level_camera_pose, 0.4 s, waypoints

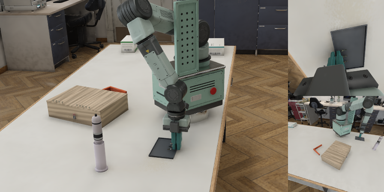R 88 753 1365, 0 100 -1, -96 0 29, 6. Camera 772, -2 37 93, 100 5 0
R522688591500600499404500529006

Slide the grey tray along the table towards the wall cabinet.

R522689591499600499404500528008
